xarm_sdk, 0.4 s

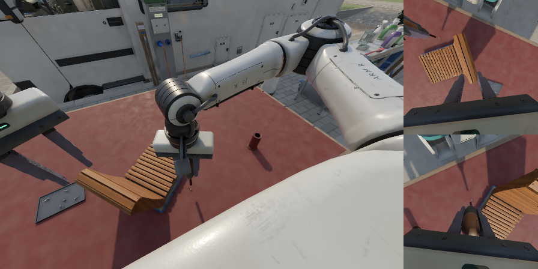R 323 -74 154, 0 0 -100, 46 89 0, 33. L 381 169 268, 0 0 -100, -53 85 0, 40. Base. Head -25 50. Camera 140 -33 550, 58 -27 -77, -42 -91 0
right.set_servo_cartesian([322.6, -74.4, 154.5, 179.8, -0.1, 152.3])
right.set_gripper_position(221)
left.set_servo_cartesian([381.0, 168.6, 268.2, 179.9, 0.1, -147.8])
left.set_gripper_position(266)
base.move(0.0, 0.0, 0.0)
head.move(-25.1, 50.0)

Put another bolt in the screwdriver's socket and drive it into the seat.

right.set_servo_cartesian([323.5, -74.8, 162.5, 179.8, -0.1, 152.3])
right.set_gripper_position(0)
left.set_servo_cartesian([380.7, 168.6, 268.0, 179.9, 0.1, -147.8])
base.move(-0.2, 0.0, 0.0)
